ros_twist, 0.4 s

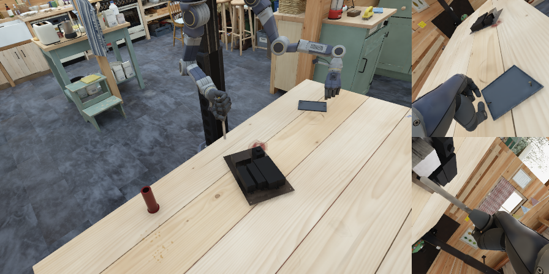R 447 -457 1025, 51 -86 -2, 86 51 0, 0, tips 36 63 103, 20 35 71, 5 34 70, -9 31 64, -23 32 60. L 555 239 813, 0 0 -100, -43 90 0, 4, tips 17 -34 106, 18 -60 108, 7 -44 74, -10 -40 66, -21 -39 60. Base. Camera 1057 -972 1562, -63 46 -62, 66 74 -12

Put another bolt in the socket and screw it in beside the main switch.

right_twist: {linear: {x: 0.000, y: 0.000, z: 0.000}, angular: {x: 0.00, y: 0.00, z: 0.00}}
right_gripper: {position: 0.000}
right_thumb: {thumb_x: 0.000, thumb_y: 0.000, thumb_z: 0.000}
right_index: {index_x: 0.000, index_y: 0.000, index_z: 0.000}
right_middle: {middle_x: 0.000, middle_y: 0.000, middle_z: 0.000}
right_ring: {ring_x: 0.000, ring_y: 0.000, ring_z: 0.000}
right_little: {little_x: 0.005, little_y: 0.002, little_z: -0.001}
left_twist: {linear: {x: 0.002, y: -0.003, z: -0.031}, angular: {x: 0.00, y: 0.00, z: -0.04}}
left_gripper: {position: 0.003}
left_thumb: {thumb_x: 0.000, thumb_y: 0.000, thumb_z: 0.000}
left_index: {index_x: 0.000, index_y: 0.000, index_z: 0.000}
left_middle: {middle_x: 0.000, middle_y: 0.000, middle_z: 0.000}
left_ring: {ring_x: 0.000, ring_y: 0.000, ring_z: 0.000}
left_little: {little_x: 0.000, little_y: 0.000, little_z: 0.000}
cmd_vel: {linear: {x: 0.000, y: 0.000}, angular: {z: 0.000}}
